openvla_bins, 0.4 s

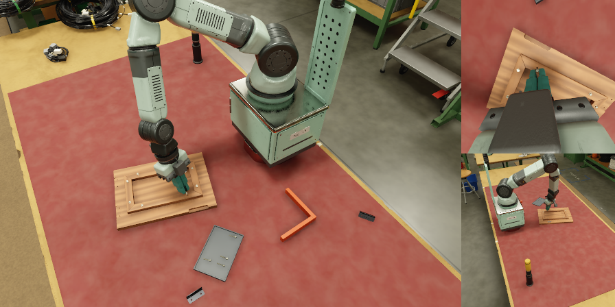R -149 107 1064, 24 77 59, -62 59 -51, 6. Camera 1690, -1 -65 -76

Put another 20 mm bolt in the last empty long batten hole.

130 128 129 126 129 127 0
